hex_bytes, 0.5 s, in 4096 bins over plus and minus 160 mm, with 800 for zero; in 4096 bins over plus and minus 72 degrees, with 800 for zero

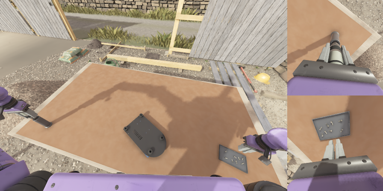R 563 621 119, 0 100 0, -88 0 47, 10. L -721 567 301, 1 100 0, -100 1 -8, 35. Base. Camera 718, 0 77 64, 100 0 0

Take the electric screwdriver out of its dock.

800800800800800800E3D7ED7F4348800800800E4E800800800
